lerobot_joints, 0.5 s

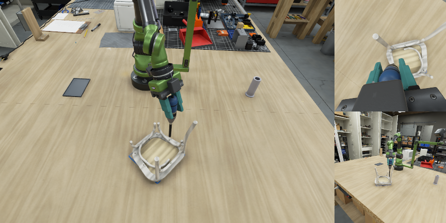R joints 6 9 20 106 1 51 -55, 427 141 216, 30 31 -90, 72 -70 1, 38. Camera 835 110 656, -68 1 -73, -2 100 3
{"j1.pos": 6.2, "j2.pos": 9.3, "j3.pos": 19.7, "j4.pos": 106.1, "j5.pos": 1.3, "j6.pos": 51.3, "j7.pos": -55.0, "grip.pos": 41}

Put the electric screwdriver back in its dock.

{"j1.pos": 2.5, "j2.pos": 5.2, "j3.pos": 23.2, "j4.pos": 107.9, "j5.pos": 1.4, "j6.pos": 54.0, "j7.pos": -55.6, "grip.pos": 31}
